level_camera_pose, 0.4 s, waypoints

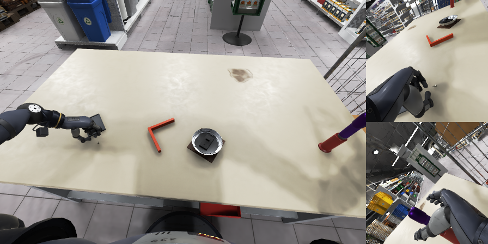R 638 414 296, -83 0 55, 55 -1 83, 87, tips 15 -4 125, 21 98 125, 4 98 126, -12 99 121, -27 95 107. L -393 582 349, 13 97 -18, -81 0 -58, 2, tips 18 -34 107, 18 -60 108, 6 -43 74, -10 -40 66, -21 -39 60. Base. Camera 1358, 0 80 60, 100 0 0
R659604324417500555555499583087t500500500i500500500m500500500r500500500l500500500 L402646337513597482419500442002t500500500i500500500m500500500r500500500l500500500 B500500500

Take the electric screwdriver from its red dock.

R639605338417506555555498583087l499503498 Lr500500499
